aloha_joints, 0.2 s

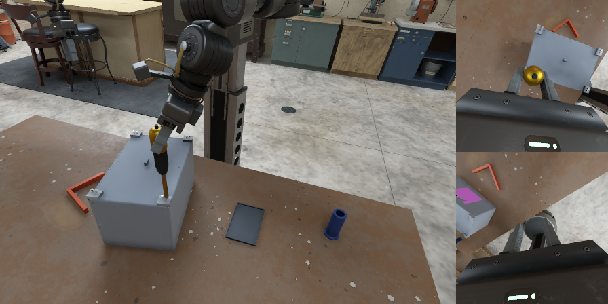R joints 110 58 -110 119 -69 8 -17, 469 -334 357, 11 21 -97, -19 -95 -23, 39. L joints 96 30 -101 43 -67 29 50, 724 322 367, 23 -40 -89, -86 -51 0, 34. Torso joints 871. Base. Camera 1058 660 678, -72 -38 -58, -50 87 5
[1.675, 0.516, -1.771, 0.747, -1.173, 0.502, 0.880, 0.31, 1.915, 1.021, -1.920, 2.083, -1.201, 0.140, -0.294, 0.36, 0.871, 0.000, 0.000, 0.000]

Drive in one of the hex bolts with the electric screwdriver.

[1.636, 0.599, -1.624, 0.922, -1.162, 0.296, 1.103, 0.00, 1.915, 1.023, -1.920, 2.082, -1.201, 0.141, -0.297, 0.36, 0.871, 0.000, 0.000, 0.000]
